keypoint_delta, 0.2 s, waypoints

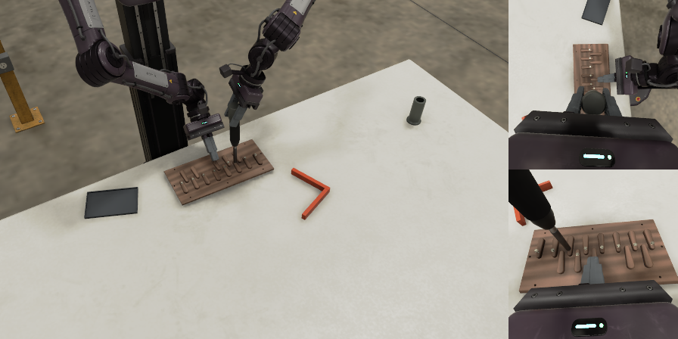R -121 1112 1075, 33 70 -63, -88 0 -47, 0. L -63 940 1061, -41 90 -16, -36 0 93, 34. Base. Camera 1148, 0 74 68, 100 0 0

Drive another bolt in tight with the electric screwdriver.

R499504499500501501500501501 L500504500513501468488501532 B500500500
